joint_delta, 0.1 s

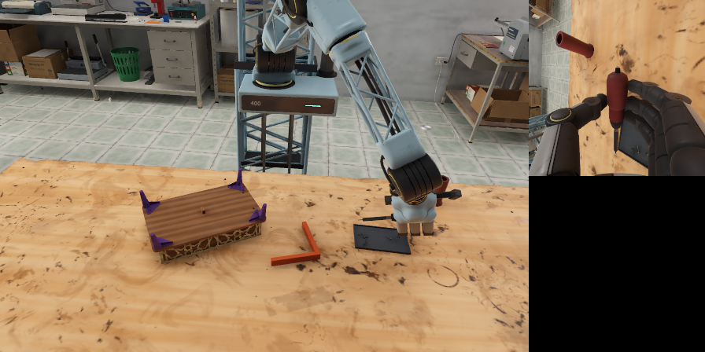R joints -10 55 24 88 15 61 23, 589 416 83, -53 32 -79, 83 2 -55, 29, tips 0 -27 175, 30 25 177, 0 26 177, -30 24 178. Torso joints 481. Camera 1359 60 702, -83 -6 -56, -8 100 2

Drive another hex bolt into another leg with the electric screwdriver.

R500499500499500502501485t500519493i500488496m500489496r500490497
